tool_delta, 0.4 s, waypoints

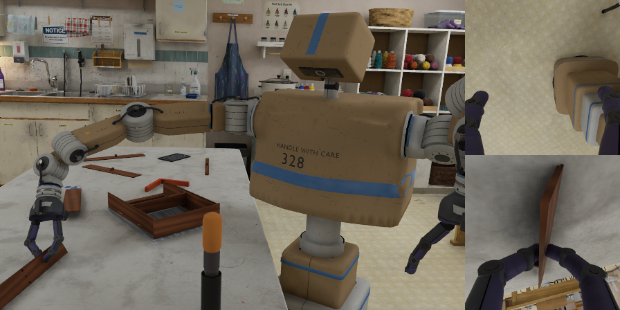R -447 479 914, 12 78 -61, 96 -25 -13, 0, tips 0 -6 144, 0 9 145. L 382 338 608, 0 100 1, -85 0 52, 126, tips 0 75 146, 0 -74 147. Base. Camera 506, 1 23 97, 100 -3 0

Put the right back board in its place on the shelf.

R490504485500500500500t500522487i500461472 L503511493494499481463t500479506i500532506 B500500500
